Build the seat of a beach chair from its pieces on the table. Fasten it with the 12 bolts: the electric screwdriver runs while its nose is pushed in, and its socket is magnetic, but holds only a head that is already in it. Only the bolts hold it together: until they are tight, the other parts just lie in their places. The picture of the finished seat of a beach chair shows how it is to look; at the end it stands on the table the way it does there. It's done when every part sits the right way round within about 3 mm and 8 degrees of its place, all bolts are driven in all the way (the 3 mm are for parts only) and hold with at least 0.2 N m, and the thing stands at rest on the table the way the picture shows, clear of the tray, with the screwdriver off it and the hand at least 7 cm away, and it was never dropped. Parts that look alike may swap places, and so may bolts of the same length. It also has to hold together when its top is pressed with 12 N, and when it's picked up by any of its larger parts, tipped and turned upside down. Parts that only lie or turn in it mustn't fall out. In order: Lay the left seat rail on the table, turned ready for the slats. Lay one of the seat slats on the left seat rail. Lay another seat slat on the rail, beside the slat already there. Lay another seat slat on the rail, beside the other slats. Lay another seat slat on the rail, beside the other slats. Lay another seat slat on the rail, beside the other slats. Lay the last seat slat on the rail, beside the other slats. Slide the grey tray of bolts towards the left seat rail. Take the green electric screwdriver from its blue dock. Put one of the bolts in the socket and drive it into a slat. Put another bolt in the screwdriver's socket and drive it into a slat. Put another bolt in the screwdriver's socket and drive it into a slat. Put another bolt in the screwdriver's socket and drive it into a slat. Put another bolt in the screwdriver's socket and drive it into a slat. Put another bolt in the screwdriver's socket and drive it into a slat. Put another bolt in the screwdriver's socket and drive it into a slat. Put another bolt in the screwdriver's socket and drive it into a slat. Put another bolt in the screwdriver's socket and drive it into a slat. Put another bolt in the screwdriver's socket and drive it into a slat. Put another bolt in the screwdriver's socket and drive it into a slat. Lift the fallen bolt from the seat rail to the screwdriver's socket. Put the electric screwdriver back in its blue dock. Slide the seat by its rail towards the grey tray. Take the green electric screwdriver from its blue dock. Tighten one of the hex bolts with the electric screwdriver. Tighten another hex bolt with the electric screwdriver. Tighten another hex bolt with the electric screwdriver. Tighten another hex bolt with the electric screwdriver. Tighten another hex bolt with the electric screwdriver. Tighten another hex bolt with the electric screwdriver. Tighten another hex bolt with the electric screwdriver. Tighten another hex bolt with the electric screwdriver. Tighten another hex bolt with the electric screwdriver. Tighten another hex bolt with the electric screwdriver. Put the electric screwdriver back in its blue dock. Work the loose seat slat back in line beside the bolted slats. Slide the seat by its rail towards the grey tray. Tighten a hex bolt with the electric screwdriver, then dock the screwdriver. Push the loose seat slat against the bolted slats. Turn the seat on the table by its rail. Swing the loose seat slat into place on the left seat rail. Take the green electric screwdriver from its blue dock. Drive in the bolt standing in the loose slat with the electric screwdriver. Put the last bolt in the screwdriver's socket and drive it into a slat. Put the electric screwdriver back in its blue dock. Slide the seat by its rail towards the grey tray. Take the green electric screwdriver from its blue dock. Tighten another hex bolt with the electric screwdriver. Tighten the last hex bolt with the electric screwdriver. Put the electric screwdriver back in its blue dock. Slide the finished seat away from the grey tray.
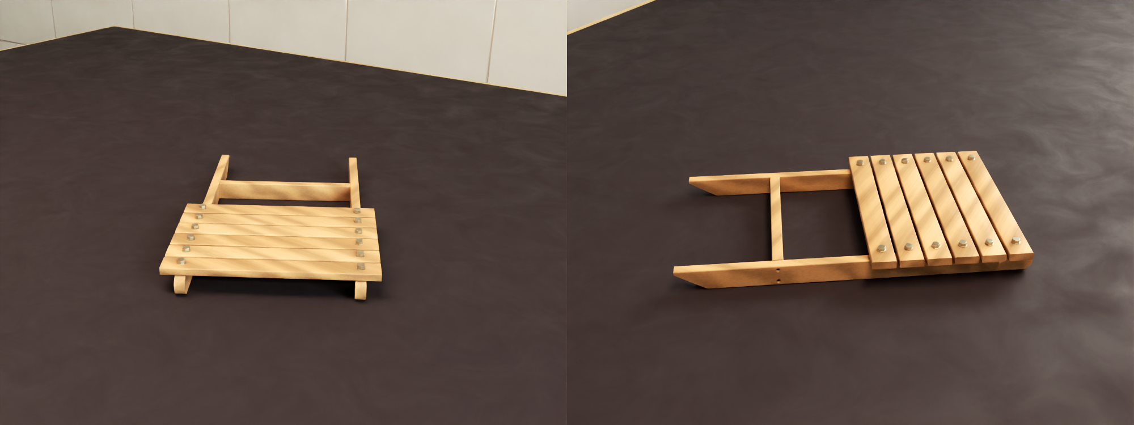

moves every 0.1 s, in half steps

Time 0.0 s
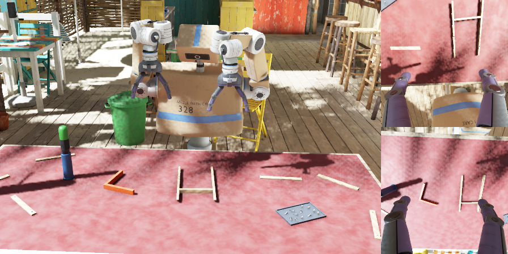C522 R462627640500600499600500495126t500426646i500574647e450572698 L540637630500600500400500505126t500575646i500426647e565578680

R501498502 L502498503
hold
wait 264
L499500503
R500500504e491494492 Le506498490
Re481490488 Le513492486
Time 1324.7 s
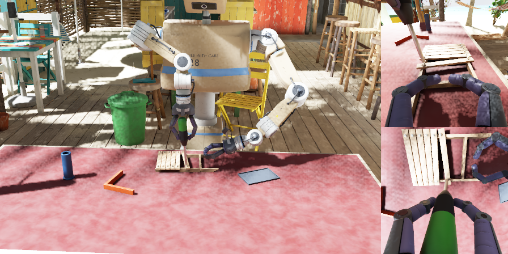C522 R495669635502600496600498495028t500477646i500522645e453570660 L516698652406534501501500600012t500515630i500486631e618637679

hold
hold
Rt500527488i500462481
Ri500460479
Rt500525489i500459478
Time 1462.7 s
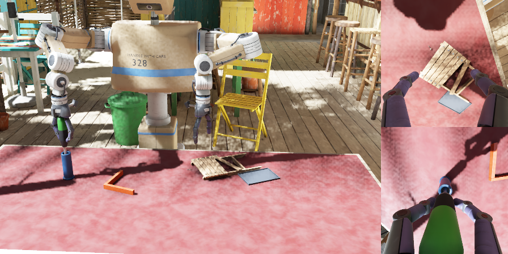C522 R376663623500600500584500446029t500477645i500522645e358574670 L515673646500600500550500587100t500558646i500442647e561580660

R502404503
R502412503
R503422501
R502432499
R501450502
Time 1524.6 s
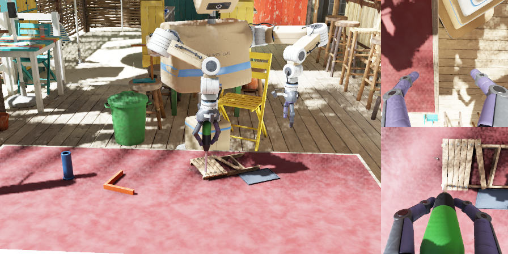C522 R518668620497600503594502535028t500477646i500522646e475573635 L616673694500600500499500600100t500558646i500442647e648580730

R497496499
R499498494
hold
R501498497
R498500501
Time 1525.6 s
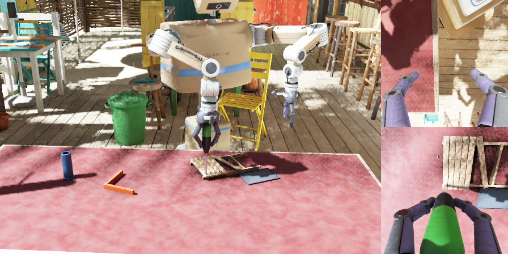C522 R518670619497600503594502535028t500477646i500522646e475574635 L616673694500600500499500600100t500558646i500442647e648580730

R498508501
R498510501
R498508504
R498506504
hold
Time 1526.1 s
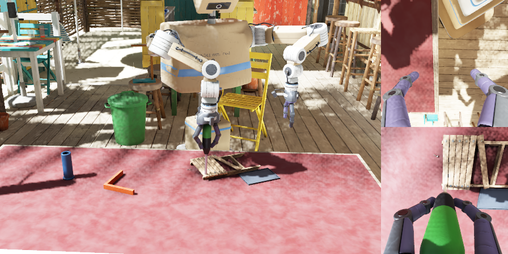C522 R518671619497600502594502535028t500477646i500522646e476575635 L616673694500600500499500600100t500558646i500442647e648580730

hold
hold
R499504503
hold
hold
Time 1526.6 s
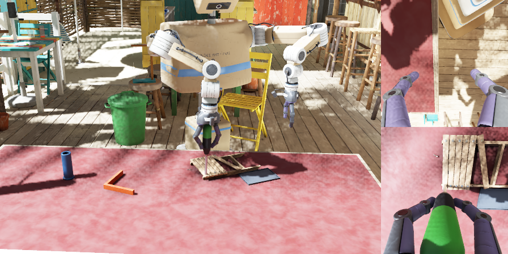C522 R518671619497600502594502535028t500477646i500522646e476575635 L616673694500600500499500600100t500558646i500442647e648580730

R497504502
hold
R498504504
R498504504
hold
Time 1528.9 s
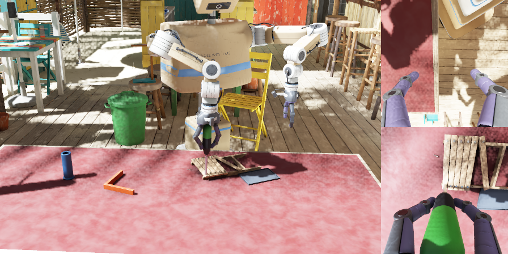C522 R518672619497600502594502535028t500477646i500522646e476575635 L616673694500600500499500600100t500558646i500442647e648580730

hold
hold
hold
hold
hold
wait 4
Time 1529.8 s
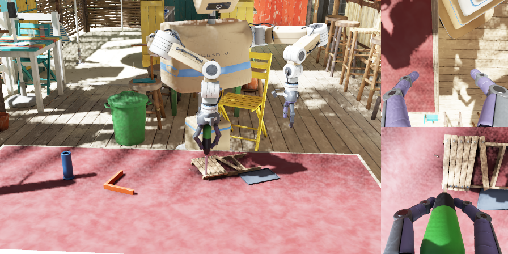C522 R518672619497600502594502535028t500477646i500522646e476575635 L616673694500600500499500600100t500558646i500442647e648580730

hold
hold
hold
hold
hold
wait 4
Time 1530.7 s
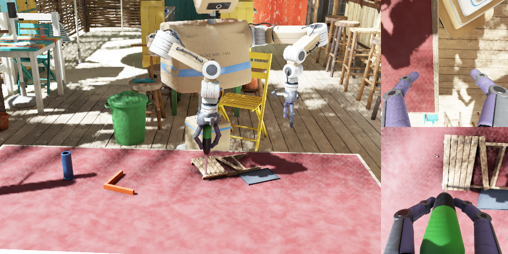C522 R518672619497600502594502535028t500477646i500522646e476575635 L616673694500600500499500600100t500558646i500442647e648580730

hold
hold
hold
hold
hold
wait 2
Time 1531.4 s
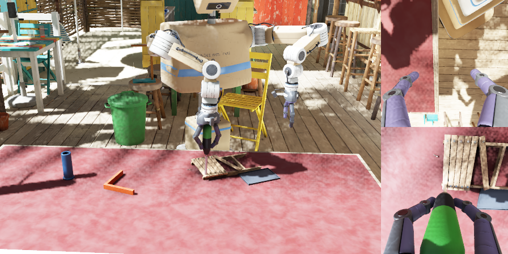C522 R518672619497600502594502535028t500477646i500522646e476575635 L616673694500600500499500600100t500558646i500442647e648580730

hold
hold
hold
hold
hold
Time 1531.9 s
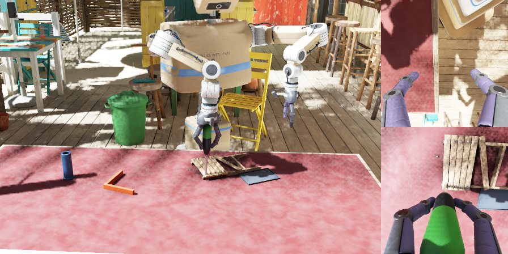C522 R518672619497600502594502535028t500477646i500522646e476575635 L616673694500600500499500600100t500558646i500442647e648580730

hold
hold
hold
hold
hold
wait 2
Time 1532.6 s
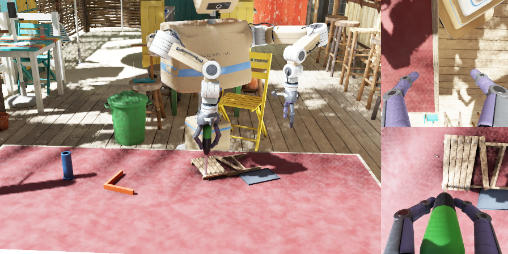C522 R518672619497600502594502535028t500477646i500522646e476575635 L616673694500600500499500600100t500558646i500442647e648580730

hold
hold
hold
hold
hold
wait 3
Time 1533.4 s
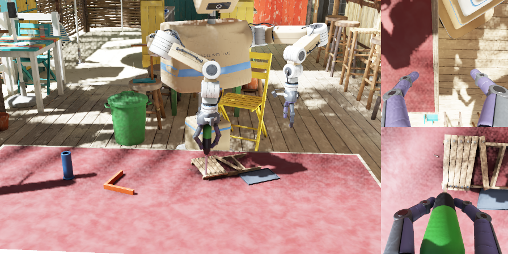C522 R518672619497600502594502535028t500477646i500522646e476575635 L616673694500600500499500600100t500558646i500442647e648580730

hold
hold
hold
hold
hold
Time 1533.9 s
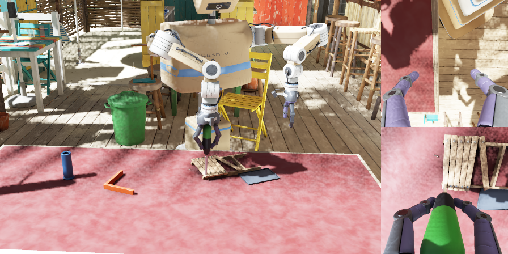C522 R518672619497600502594502535028t500477646i500522646e476575635 L616673694500600500499500600100t500558646i500442647e648580730

hold
hold
hold
hold
hold
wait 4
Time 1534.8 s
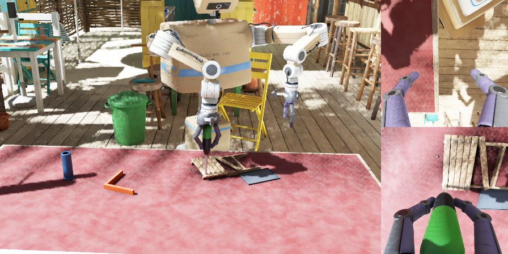C522 R518672619497600502594502535028t500477646i500522646e476575635 L616673694500600500499500600100t500558646i500442647e648580730

hold
hold
hold
hold
hold
hold
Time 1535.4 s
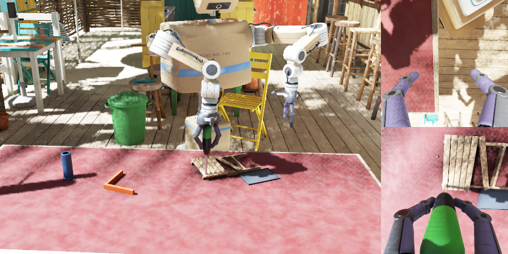C522 R518672619497600502594502535028t500477646i500522646e476575635 L616673694500600500499500600100t500558646i500442647e648580730

hold
hold
hold
hold
hold
hold
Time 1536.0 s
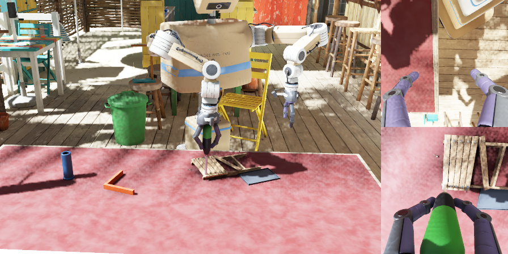C522 R518672619497600502594502535028t500477646i500522646e476575635 L616673694500600500499500600100t500558646i500442647e648580730

hold
hold
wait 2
R497502502
R497496502
R493492504500500496500
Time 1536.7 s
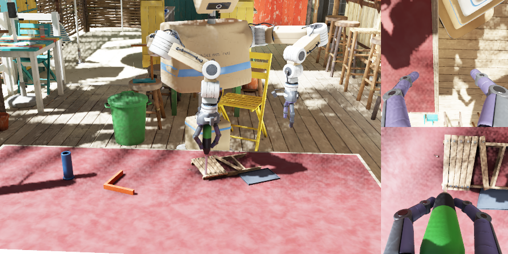C522 R518671619497600502594502535028t500477646i500522646e476575635 L616673694500600500499500600100t500558646i500442647e648580730

R478494510493500483500
R462498518487500473500
R452500521484500465500
R453504523483500463500
R454510524483500463500
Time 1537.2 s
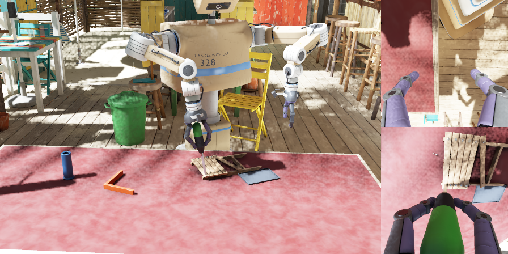C522 R510672622520598492592485536028t500477646i500522646e450577635 L616673694500600500499500600100t500558646i500442647e649580730

R459510521485500467500
R475502512492500482500
R490492506e472516512
R501482502
R505478501502500503500
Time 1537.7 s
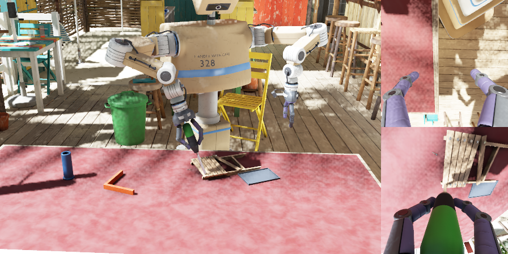C522 R505672625534593485589474538028t500477646i500522646e432583641 L616673694500600500499500600100t500558646i500442647e649580730

R522480499506500510500
R537486497511500524500
R553486492516500539500
R558484492518502547500
R557484495517502541500
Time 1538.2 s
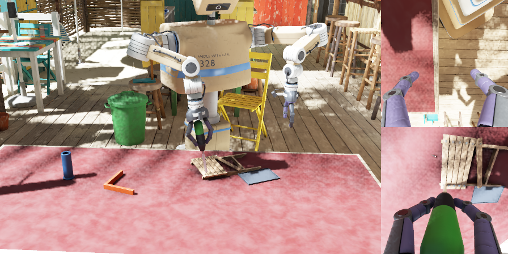C522 R513669623515599494593488536028t500477646i500522646e459576634 L616673694500600500499500600100t500558646i500442647e649580730

R546488499511502526500
R533496502505500513500
R522500501
R512500500498500501500
hold
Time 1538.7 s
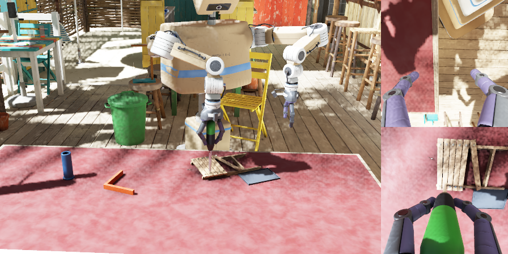C522 R522669622497600502594502535028t500477646i500522646e477575635 L616673694500600500499500600100t500558646i500442647e649580730

hold
hold
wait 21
R498496501
R496498498
R496498498
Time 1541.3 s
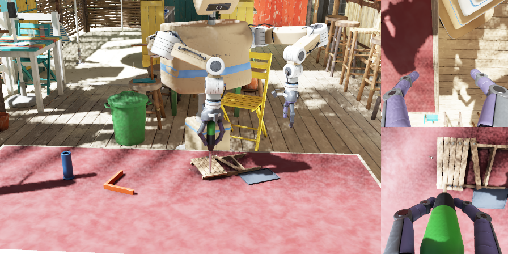C522 R522669622497600501594502535028t500477646i500522646e477576635 L616673694500600500499500600100t500558646i500442647e649580730

R496498498
R497498499
R498498501
R498500501
R498502501
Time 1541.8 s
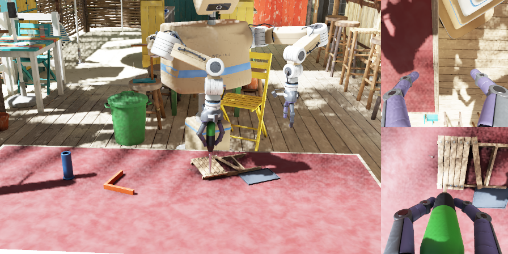C522 R522670621498600501594502535028t500477646i500522646e477576635 L616673694500600500499500600100t500558646i500442647e649580730

R499504503
R499508503
R499508503
R498510501
R497508502
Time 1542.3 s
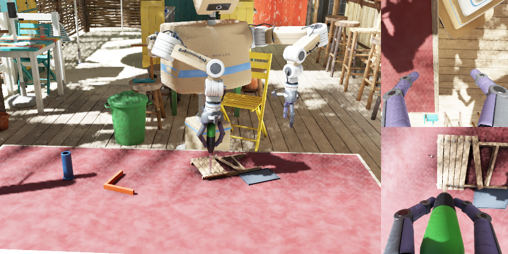C522 R522671621497600501594502535028t500477645i500522646e478577635 L616673694500600500499500600100t500558646i500442647e649580730

R498506504
R498506504
hold
hold
hold
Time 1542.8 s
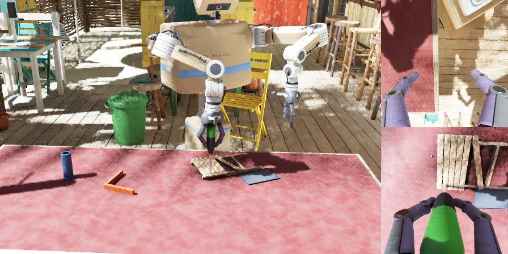C522 R522671621497600501594502535028t500477645i500522646e478577635 L616673694500600500499500600100t500558646i500442647e649580730

hold
hold
hold
hold
R497506502
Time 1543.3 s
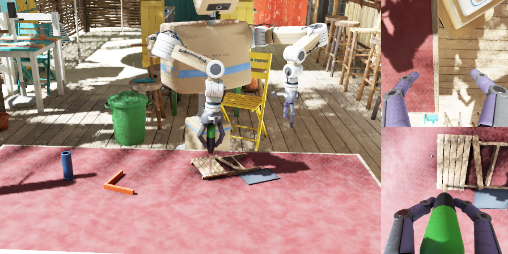C522 R522672621497600501594502535028t500477645i500522646e478577635 L616673694500600500499500600100t500558646i500442647e649580730

hold
hold
hold
R498504504
hold
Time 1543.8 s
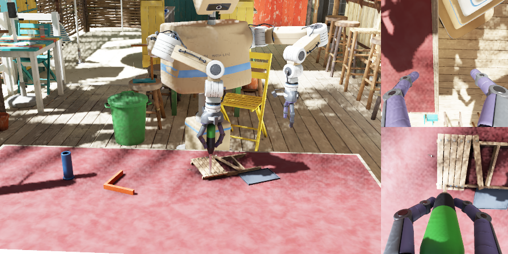C522 R522672621497600501594502535028t500477646i500522646e478578635 L616673694500600500499500600100t500558646i500442647e649580730

hold
hold
hold
hold
hold
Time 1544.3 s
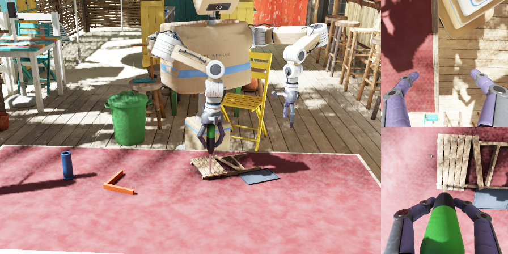C522 R522672621497600501594502535028t500477645i500522646e478577635 L616673694500600500499500600100t500558646i500442647e649580730

hold
hold
hold
hold
hold
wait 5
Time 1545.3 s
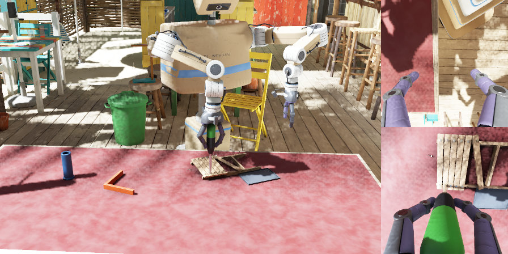C522 R522672621497600501594502535028t500477645i500522646e478578635 L616673694500600500499500600100t500558646i500442647e649580730

hold
hold
hold
hold
hold
hold
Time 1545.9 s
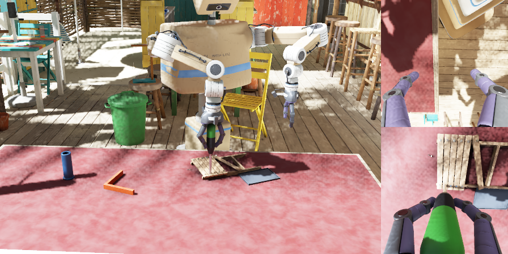C522 R522672621497600501594502535028t500477645i500522646e478578635 L616673694500600500499500600100t500558646i500442647e649580730

hold
hold
hold
hold
hold
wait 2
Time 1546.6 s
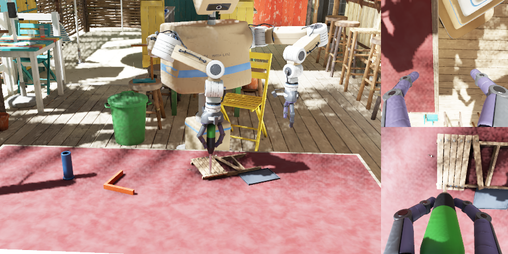C522 R522672621497600501594502535028t500477645i500522646e478578635 L616673694500600500499500600100t500558646i500442647e649580730

hold
hold
hold
hold
hold
hold
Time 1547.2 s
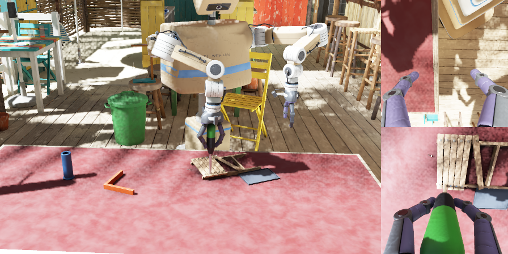C522 R522672621497600501594502535028t500477645i500522646e478578635 L616673694500600500499500600100t500558646i500442647e649580730

hold
hold
hold
hold
hold
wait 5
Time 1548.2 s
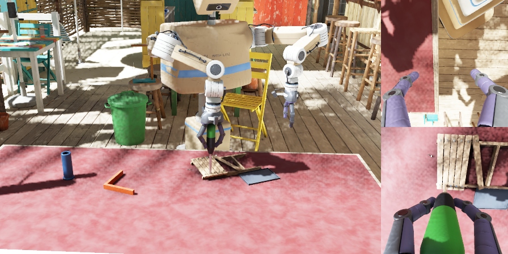C522 R522672621497600501594502535028t500477645i500522646e478578635 L616673694500600500499500600100t500558646i500442647e649580730

hold
hold
hold
hold
hold
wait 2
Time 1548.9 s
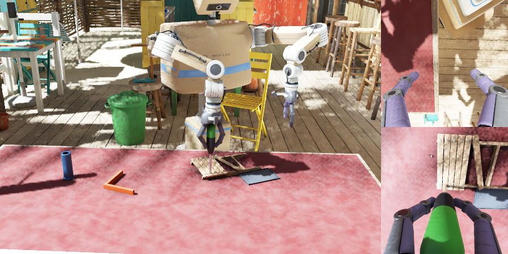C522 R522672621497600501594502535028t500477645i500522646e478578635 L616673694500600500499500600100t500558646i500442647e649580730

hold
hold
hold
hold
hold
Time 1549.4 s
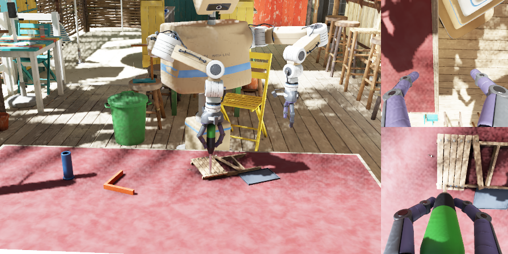C522 R522672621497600501594502535028t500477645i500522646e478578635 L616673694500600500499500600100t500558646i500442647e649580730

hold
hold
hold
hold
hold
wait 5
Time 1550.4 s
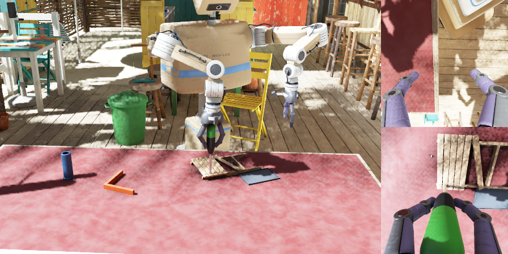C522 R522672621497600501594502535028t500477645i500522646e478578635 L616673694500600500499500600100t500558646i500442647e649580730

hold
hold
hold
hold
hold
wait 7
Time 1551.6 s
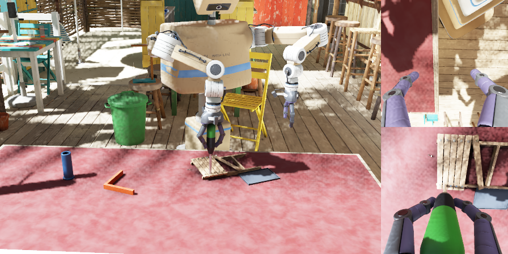C522 R522672621497600501594502535028t500477645i500522646e478578635 L616673694500600500499500600100t500558646i500442647e649580730

hold
hold
hold
hold
hold
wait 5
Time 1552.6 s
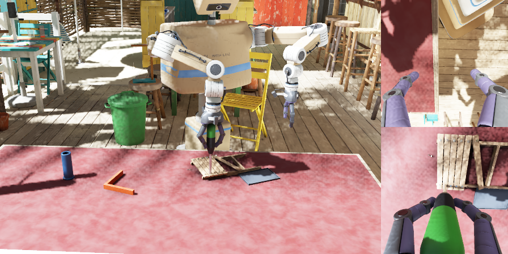C522 R522672621497600501594502535028t500477645i500522646e478578635 L616673694500600500499500600100t500558646i500442647e649580730

hold
hold
hold
hold
hold
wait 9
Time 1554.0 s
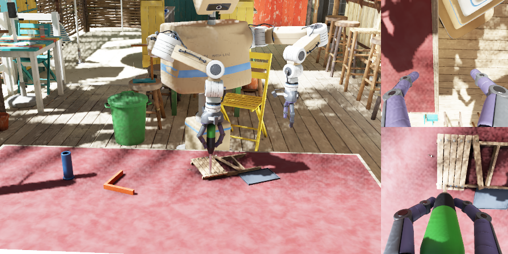C522 R522672621497600501594502535028t500477645i500522646e478578635 L616673694500600500499500600100t500558646i500442647e649580730

hold
hold
hold
hold
hold
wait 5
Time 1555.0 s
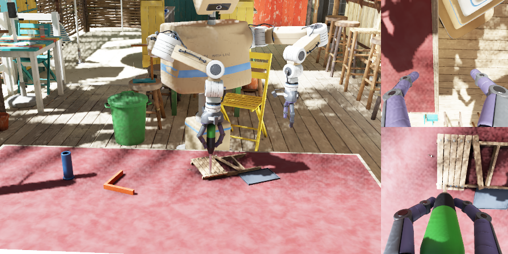C522 R522672621497600501594502535028t500477645i500522646e478578635 L616673694500600500499500600100t500558646i500442647e649580730

hold
hold
hold
hold
hold
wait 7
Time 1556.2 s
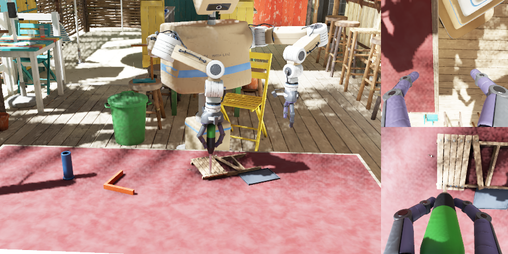C522 R522672621497600501594502535028t500477645i500522646e478578635 L616673694500600500499500600100t500558646i500442647e649580730

hold
hold
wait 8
R498502504
R498496504
R491492505498500497500
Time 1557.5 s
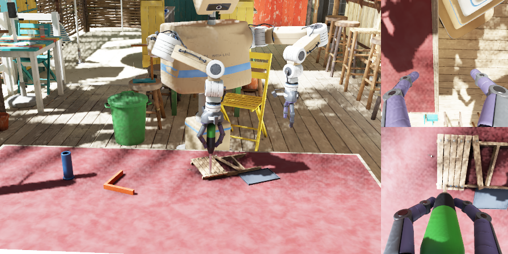C522 R522671621497600501594502535028t500477646i500522646e478577635 L616673694500600500499500600100t500558646i500442647e649580730

R475496512493500483500
R458500520487500470500e388502491
R451504524483500463500i500461480
R451508524483500463500
R454510524484500465500
